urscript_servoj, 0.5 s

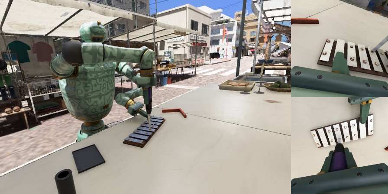R joints 118 29 -105 86 134 -100 86, 570 -154 172, 1 0 -100, 1 100 0, 29. L joints 70 7 -99 104 35 -121 -39, 511 -34 33, 88 0 -47, 0 -100 1, 0. Torso joints 225. Base. Camera 874 -787 374, -43 86 -25, 90 44 -5
servoj([2.0514, 0.5132, -1.8275, 1.5045, 2.3343, -1.7540, 1.5021]) # right
rq_move(188) # right
servoj([1.2160, 0.1243, -1.7349, 1.8173, 0.6112, -2.1135, -0.6864]) # left
rq_move(255) # left
set_torso([0.225])
set_base([0.000, 0.000, 0.0000])

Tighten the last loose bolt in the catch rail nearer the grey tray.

servoj([2.0387, 0.5059, -1.8258, 1.4799, 2.3361, -1.7547, 1.4854]) # right
rq_move(212) # right
servoj([1.2175, 0.1259, -1.7406, 1.8007, 0.6291, -2.0813, -0.6967]) # left
set_torso([0.223])
set_base([0.000, 0.000, 0.0005])
